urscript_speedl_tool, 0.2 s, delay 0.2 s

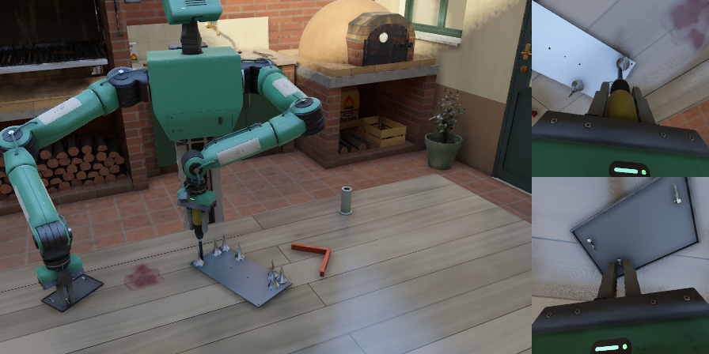R -584 859 1061, 0 100 0, 76 0 65, 12. L -223 736 1243, -1 100 -3, -92 0 40, 34. Base. Camera 1637, -1 42 91, 100 2 0

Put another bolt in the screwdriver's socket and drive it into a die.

speedl(in_tool([0.000, 0.000, 0.004, 0.00, 0.00, 0.00]), a=5) # right
rq_move(254) # right
speedl(in_tool([0.000, 0.000, 0.000, 0.00, 0.00, 0.00]), a=5) # left
rq_move(254) # left
set_base([0.000, 0.000, 0.00])
